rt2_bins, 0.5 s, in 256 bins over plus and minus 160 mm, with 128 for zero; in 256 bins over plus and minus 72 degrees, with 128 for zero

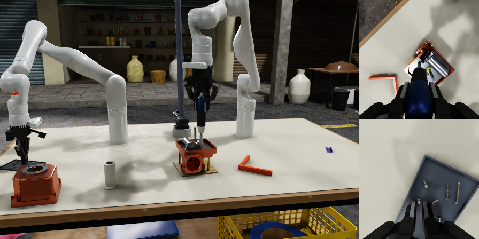R 295 -704 28, 0 0 -100, 100 3 0, 10. L 473 -5 267, 3 0 -100, -63 -77 -2, 32. Camera 1592 -265 513, -96 15 -25, 16 99 0

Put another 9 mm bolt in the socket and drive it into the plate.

0 128 128 128 128 128 128 225 128 127 127 128 128 128 254
